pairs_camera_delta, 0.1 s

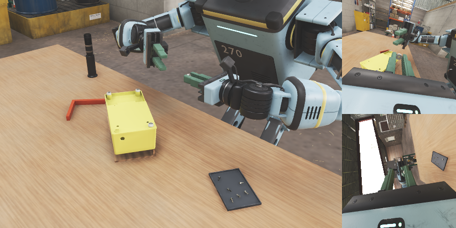R -25 -152 968, 33 55 -77, -7 83 56, 28. L 56 -100 924, -70 -33 63, 71 -36 60, 16. Base. Camera 656, 0 -86 -51

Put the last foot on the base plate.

R: position x=+0 y=+0 z=+0 | L: position x=-29 y=-19 z=+8 rotation rx=+3.6 ry=-2.3 rz=+2.9 grip=-5 | base forward=+0 left=+0 turn_left=+0.0
